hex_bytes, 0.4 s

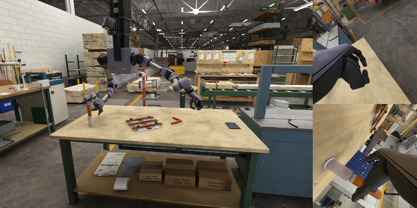R -598 500 1573, -29 18 -94, 95 11 -28, 96, tips 15 -12 123, 26 102 126, 5 106 125, -16 106 122, -40 103 103. L 295 379 1240, -11 99 -14, -98 -8 18, 1, tips 15 -35 108, 22 -58 109, 5 -43 75, -11 -40 66, -27 -38 59. Base. Camera 1384, 0 26 97, 100 0 0

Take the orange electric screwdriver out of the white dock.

7DD7B8B1C800800800000800800800800800800800800800800800800800800800800800800800800800FD8800800800800800800800800800800800800800800800800800800
